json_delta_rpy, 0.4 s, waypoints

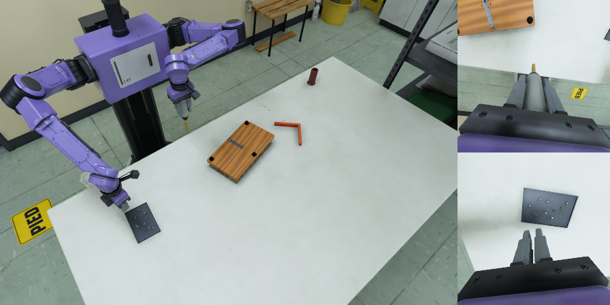R 545 -341 118, 0 0 -100, 98 21 0, 10. L 405 43 271, 0 0 -100, -6 -100 0, 32. Base. Camera 1172 -346 1088, -47 38 -79, 63 78 0

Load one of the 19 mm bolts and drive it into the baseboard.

{"right": {"position": {"x": 17.0, "y": 31.4, "z": 0.0}, "rotation": {"roll": -0.3, "pitch": -0.4, "yaw": 2.8}}, "left": {"position": {"x": -3.4, "y": 23.1, "z": 0.9}, "rotation": {"roll": 0.3, "pitch": 0.2, "yaw": 2.8}, "grip": 0.00}, "base": {"forward": 38.6, "left": 0.0, "turn_left": -0.1}}
